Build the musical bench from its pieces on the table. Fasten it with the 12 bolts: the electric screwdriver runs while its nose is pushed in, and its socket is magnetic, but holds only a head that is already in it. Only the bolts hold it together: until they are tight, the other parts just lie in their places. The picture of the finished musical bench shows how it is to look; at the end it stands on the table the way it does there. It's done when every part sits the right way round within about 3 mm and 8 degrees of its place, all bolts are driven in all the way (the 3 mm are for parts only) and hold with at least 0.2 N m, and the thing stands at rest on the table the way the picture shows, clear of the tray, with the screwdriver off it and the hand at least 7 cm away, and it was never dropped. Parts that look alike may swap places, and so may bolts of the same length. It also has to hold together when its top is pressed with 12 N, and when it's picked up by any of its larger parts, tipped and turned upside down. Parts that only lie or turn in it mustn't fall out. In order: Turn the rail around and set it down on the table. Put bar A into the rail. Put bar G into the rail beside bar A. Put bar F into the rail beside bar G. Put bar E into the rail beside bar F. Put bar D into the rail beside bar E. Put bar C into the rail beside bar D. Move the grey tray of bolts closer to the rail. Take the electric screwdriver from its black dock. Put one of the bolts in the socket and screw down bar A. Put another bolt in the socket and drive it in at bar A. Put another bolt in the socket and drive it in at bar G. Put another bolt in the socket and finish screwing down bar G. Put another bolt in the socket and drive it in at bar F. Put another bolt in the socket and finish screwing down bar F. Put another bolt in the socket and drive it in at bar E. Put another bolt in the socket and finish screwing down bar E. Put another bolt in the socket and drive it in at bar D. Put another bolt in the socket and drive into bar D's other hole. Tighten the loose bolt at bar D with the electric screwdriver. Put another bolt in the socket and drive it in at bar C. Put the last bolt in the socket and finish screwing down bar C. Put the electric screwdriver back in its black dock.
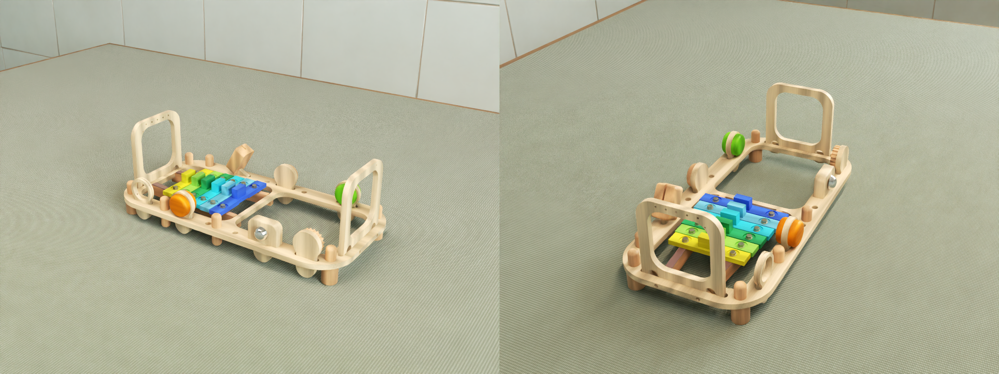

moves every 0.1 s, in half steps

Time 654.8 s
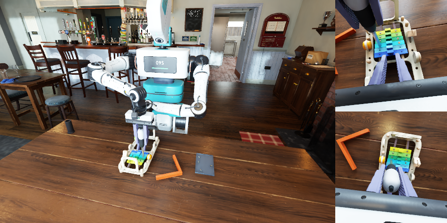C526 R470625420501600499402501519034e409544463 L467651432490578438402502519025e546593454

R500510502
hold
hold
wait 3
R500508500
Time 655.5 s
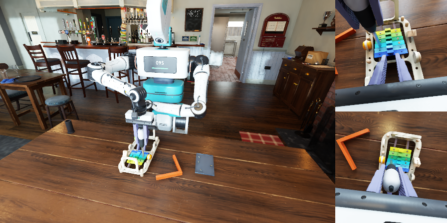C526 R470625420501600498402501519034e409544463 L467651432490578438402502519025e546593454

R500504500
R500500500
R500496500
R500494500
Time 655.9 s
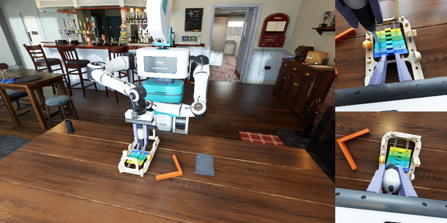C526 R470624420501600498402501519034e409543463 L467651432490578438402502519025e546593454

R500490500
R499482496
R497474491
R497480491e504484499
